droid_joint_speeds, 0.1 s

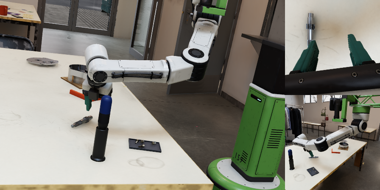R joints -68 67 87 70 -90 -96 -62, 772 178 89, -22 -37 -90, -86 50 0, 60. Torso joints 418. Base. Camera 1086 1523 553, -32 -91 -27, -94 28 17

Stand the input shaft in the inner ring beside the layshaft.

[0.71, -0.04, -0.08, -0.92, -0.22, -0.28, 0.64, 0.36, 0.000, 0.000, 0.000, 0.00]
